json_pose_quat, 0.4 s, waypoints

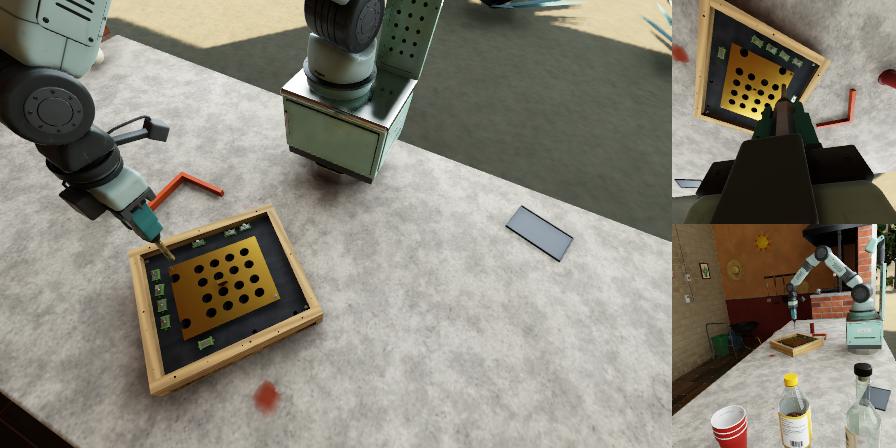R 496 -130 228, 1 0 -100, -3 -100 0, 29. Camera 604 231 644, -51 -19 -84, -44 89 6
{"arm": {"position": [0.496, -0.130, 0.228], "rotation": [0.001, 1.000, -0.014, 0.003], "gripper": 0.029}}

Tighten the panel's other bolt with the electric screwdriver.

{"arm": {"position": [0.464, 0.031, 0.233], "rotation": [0.000, 1.000, -0.014, 0.002], "gripper": 0.000}}
